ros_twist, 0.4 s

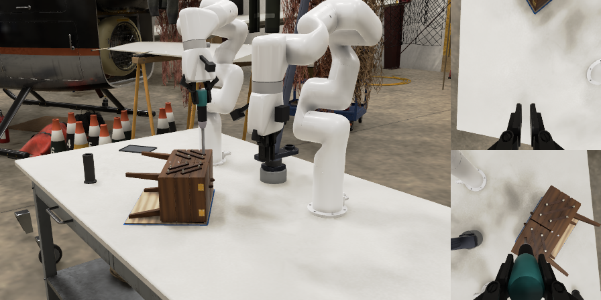R 304 -9 352, 3 24 -97, 99 -13 0, 37. L 393 425 281, 1 0 -100, -96 -27 -1, 12. Camera 1191 1366 635, -56 -78 -27, -81 58 -2

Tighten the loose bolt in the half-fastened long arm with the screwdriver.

right_twist: {linear: {x: 0.000, y: 0.000, z: 0.028}, angular: {x: 0.00, y: 0.00, z: 0.00}}
right_gripper: {position: 0.027}
left_twist: {linear: {x: 0.000, y: 0.000, z: 0.000}, angular: {x: 0.00, y: 0.00, z: 0.00}}
left_gripper: {position: 0.012}
